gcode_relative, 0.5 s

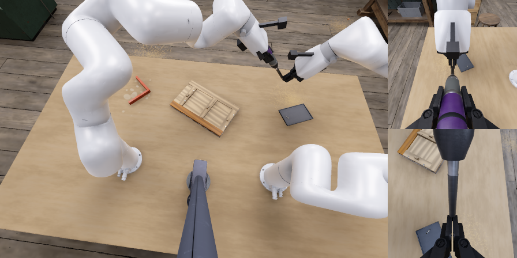R 470 -348 190, 0 46 -89, 100 0 0, 2. L 471 -210 299, 0 -74 -67, -100 0 0, 29. Camera -100 7 785, 41 5 -91, 12 -99 0

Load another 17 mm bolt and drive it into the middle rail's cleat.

T1 G91 G1 X0.0 Y0.1 Z0.0 A0.0 B0.0 C0.0 S0.1
T2 G91 G1 X-2.7 Y-1.9 Z-3.5 A0.0 B0.0 C0.0 S0.0
